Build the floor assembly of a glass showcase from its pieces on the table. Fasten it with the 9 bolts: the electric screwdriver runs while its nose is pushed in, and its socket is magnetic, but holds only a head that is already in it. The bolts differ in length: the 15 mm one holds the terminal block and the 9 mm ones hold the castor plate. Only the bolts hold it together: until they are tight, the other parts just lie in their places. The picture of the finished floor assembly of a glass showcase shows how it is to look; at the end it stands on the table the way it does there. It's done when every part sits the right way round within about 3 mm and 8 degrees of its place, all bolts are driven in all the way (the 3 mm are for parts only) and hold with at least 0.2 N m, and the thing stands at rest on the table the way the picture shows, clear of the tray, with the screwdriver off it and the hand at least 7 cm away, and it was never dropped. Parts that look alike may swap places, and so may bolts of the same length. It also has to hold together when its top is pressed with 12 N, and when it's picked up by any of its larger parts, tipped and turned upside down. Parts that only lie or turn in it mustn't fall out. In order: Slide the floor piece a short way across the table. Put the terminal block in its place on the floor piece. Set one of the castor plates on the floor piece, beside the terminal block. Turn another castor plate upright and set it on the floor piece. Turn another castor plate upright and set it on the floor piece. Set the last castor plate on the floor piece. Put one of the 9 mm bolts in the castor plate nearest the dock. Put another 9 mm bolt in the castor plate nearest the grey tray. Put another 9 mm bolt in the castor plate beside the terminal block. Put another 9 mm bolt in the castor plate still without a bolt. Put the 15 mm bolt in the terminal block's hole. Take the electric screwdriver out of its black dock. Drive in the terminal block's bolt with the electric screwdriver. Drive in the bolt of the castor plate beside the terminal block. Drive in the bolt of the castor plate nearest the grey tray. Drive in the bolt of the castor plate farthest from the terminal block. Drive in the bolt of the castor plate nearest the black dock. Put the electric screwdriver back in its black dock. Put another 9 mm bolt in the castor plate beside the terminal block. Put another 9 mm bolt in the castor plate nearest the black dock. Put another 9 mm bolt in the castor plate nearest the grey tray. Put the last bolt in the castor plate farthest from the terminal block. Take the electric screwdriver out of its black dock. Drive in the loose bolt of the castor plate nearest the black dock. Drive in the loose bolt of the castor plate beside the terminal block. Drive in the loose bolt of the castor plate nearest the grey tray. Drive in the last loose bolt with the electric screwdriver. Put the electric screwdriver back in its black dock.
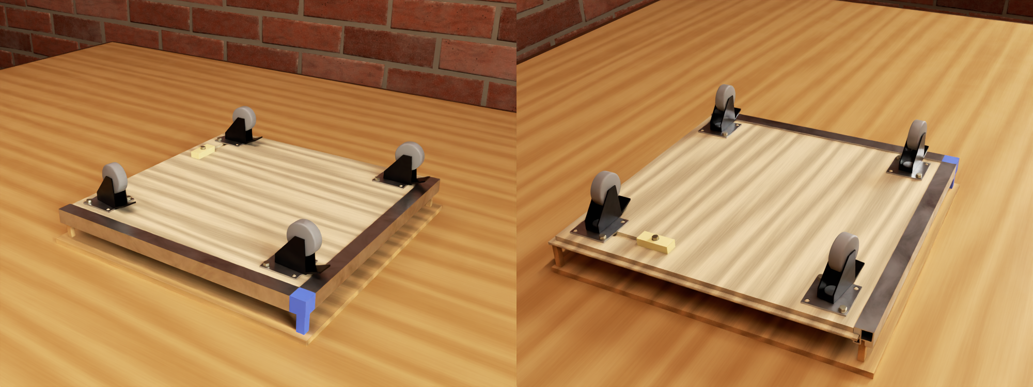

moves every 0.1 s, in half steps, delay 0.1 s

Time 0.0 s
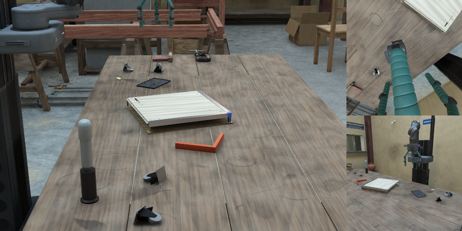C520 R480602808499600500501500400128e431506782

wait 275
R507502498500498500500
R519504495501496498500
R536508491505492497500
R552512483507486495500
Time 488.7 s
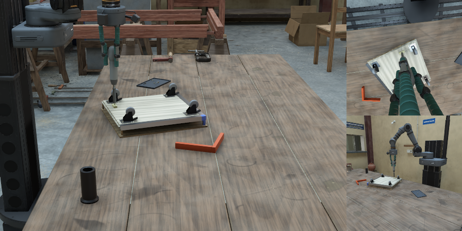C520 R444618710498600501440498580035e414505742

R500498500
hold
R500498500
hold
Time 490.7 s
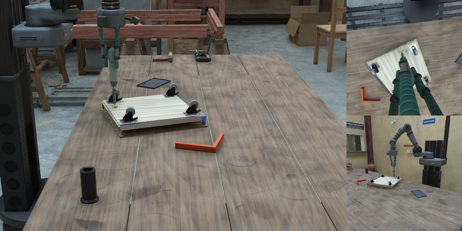C520 R443619710499600501440498580035e415505741

R500506497
R501506498
hold
R500506500
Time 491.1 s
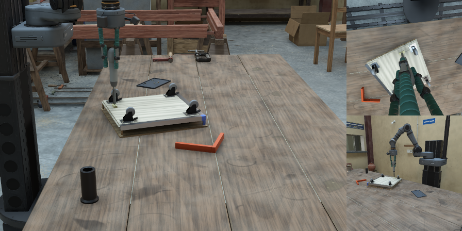C520 R443619710499600502440498580035e415506741

R499506502
R499506502
R499506502
hold
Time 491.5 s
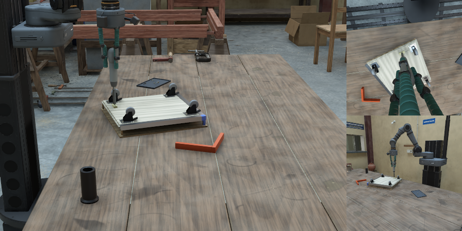C520 R443620710499600501440498580035e415505741

hold
R500508500
hold
hold
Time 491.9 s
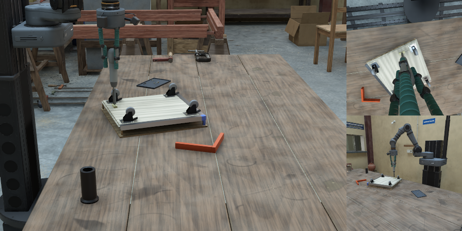C520 R443620710499600501440498580035e415505741

hold
hold
hold
hold
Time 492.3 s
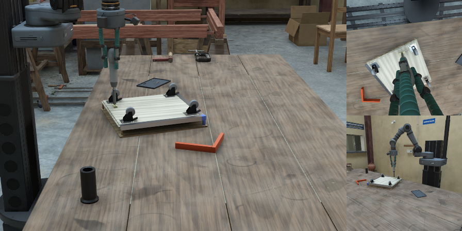C520 R443620710499600501440498580035e415506741

hold
R499508502
hold
hold
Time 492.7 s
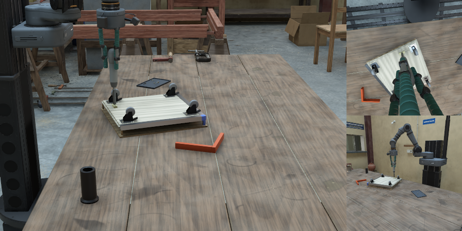C520 R443620710499600501440499580035e415506741

hold
hold
hold
hold
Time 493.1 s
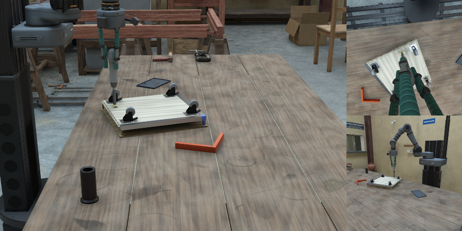C520 R443620710499600501440499580035e415506741

hold
R498508499
hold
hold
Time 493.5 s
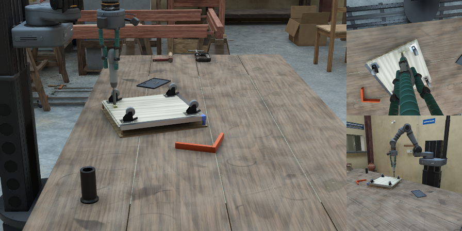C520 R443620710499600501440499580035e415506741

hold
R499506502
hold
R499508502
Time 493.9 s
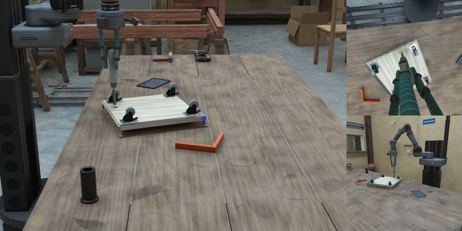C520 R443620710499600501440499580035e415506741

hold
hold
hold
hold
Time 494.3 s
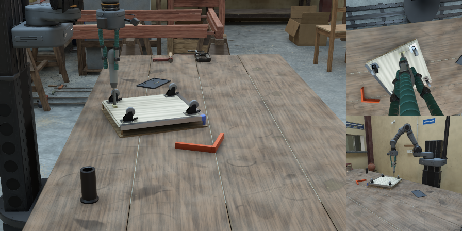C520 R443621710499600501440499580035e415506741

hold
R500508500
hold
hold
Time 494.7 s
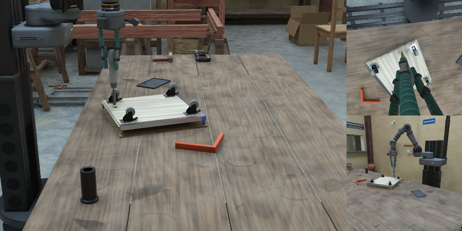C520 R443621710499600501439499580033e416506741

hold
hold
hold
hold
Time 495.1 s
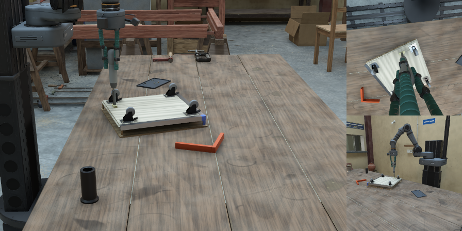C520 R443621710499600501440499580033e416506741

R497508500
hold
hold
hold
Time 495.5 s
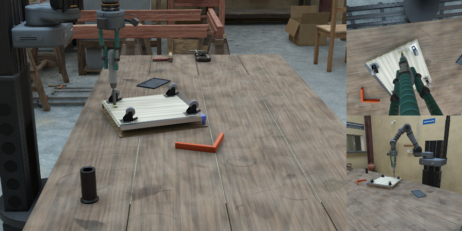C520 R443621710499600501440499580033e416506741

hold
hold
hold
Re535518536
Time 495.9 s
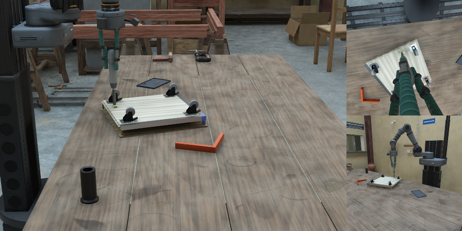C520 R443621710499600501440499580033e415506741

hold
hold
hold
hold
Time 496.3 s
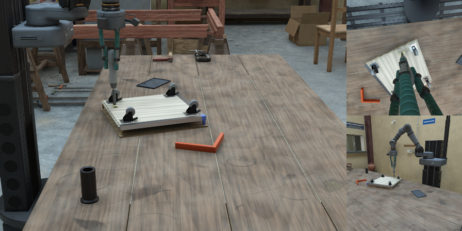C520 R444621710499600500440499580033e419508745

hold
hold
hold
hold
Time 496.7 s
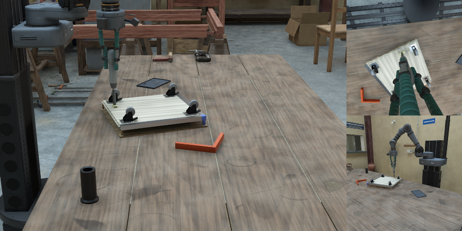C520 R443621710499600501440499580033e419508745

hold
hold
hold
hold
hold
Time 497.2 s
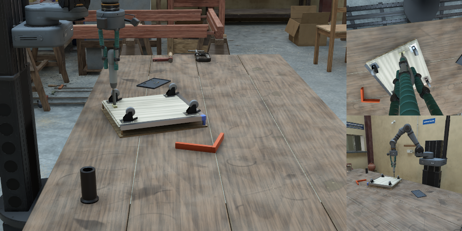C520 R443621710499600501440499580033e419507746

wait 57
R498504499
R497500500
R497492500
R499480502
R499466502
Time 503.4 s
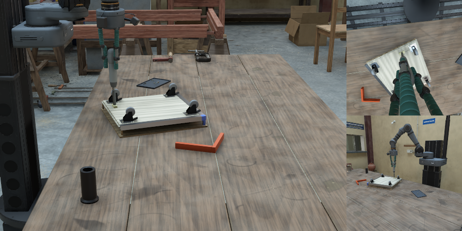C520 R443620710499600501440499580033e419507746

R502452501
R502452501
R500458500
R500470500
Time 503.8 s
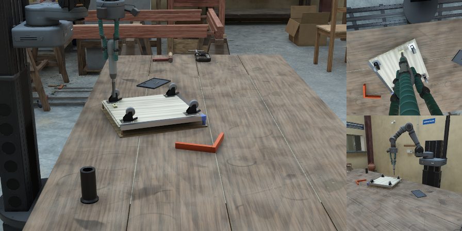C520 R443611710499600501440498580033e416504750

R500480500
R500490500
R500496500
hold
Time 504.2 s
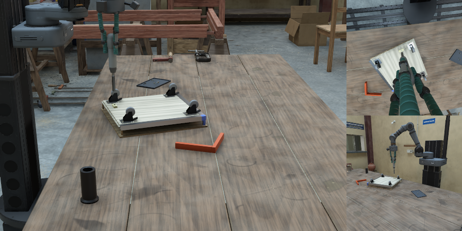C520 R443606710499600501440498580033e415503752

hold
R500498500
B500505500
B500517500
B500533500
B500546500
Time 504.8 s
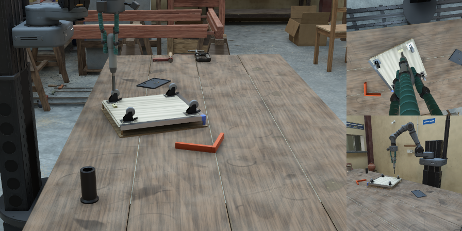C520 R443607712499600502440498580033e415503755

B500553500
B500556500
B500554500
B500547500
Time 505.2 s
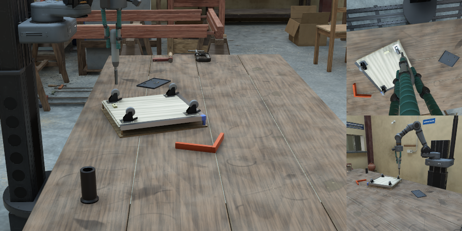C520 R443606736499600501440498580033e414503777

B500535500
B500521500
hold
hold
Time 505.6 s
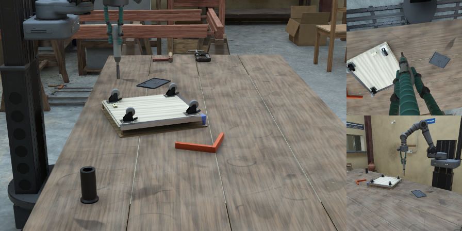C520 R443606753499600501440499580033e414503794

hold
hold
hold
hold
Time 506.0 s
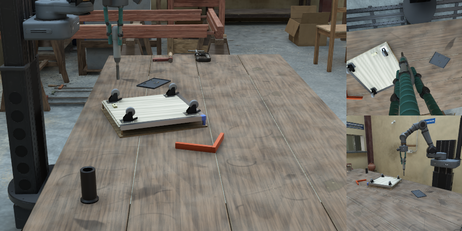C520 R443606752499600502440498580033e414503793

hold
hold
hold
hold
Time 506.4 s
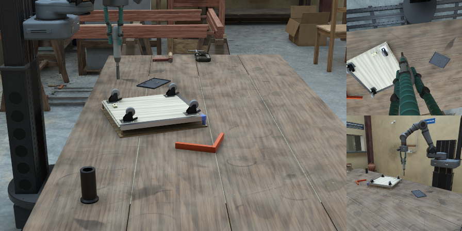C520 R443606752499600501440498580033e414503793

hold
R498498493500498500500
R495496483
R492496468500494500500
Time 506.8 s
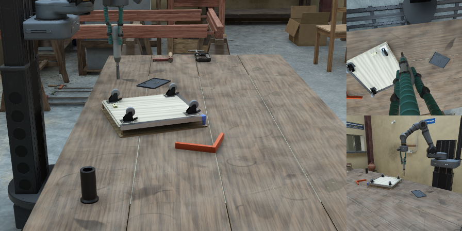C520 R443606752499600501440498580033e414503793

R491496454500490500500
R486496437500488500500
R485494423498486499500
R483498419500486497500
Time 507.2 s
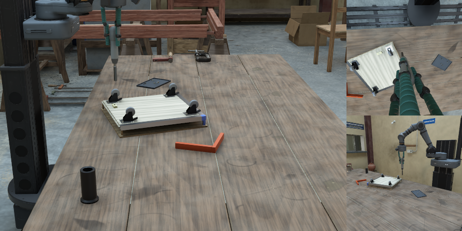C520 R441606742498600501434498575033e414505786

R482502421498486499500
R483512432498486499500
R487522446498490499500
R492528462498494499500
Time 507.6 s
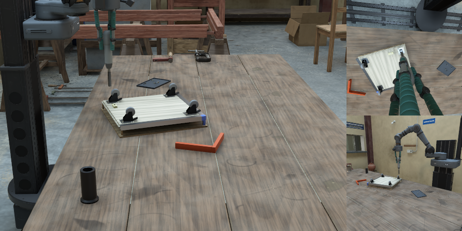C520 R437607725499600502426498567033e413510772

R495532478498496499500
R498532490
R497530497
R499520502
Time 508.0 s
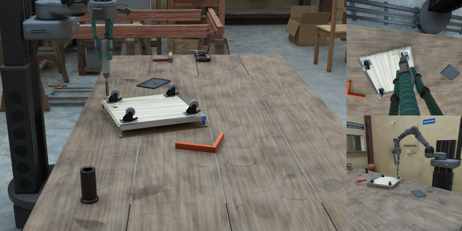C520 R436614719500600501424499565033e413514766

R500508503
R500500500
hold
hold
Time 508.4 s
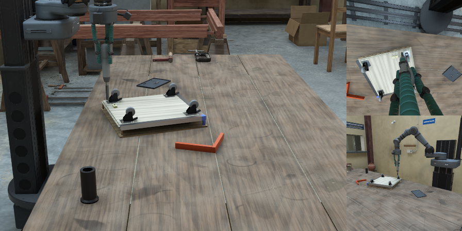C520 R436618719500600501424499565033e414515765

R500498500
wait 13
R500498503
R501500506500504500500
R499500507500508500500
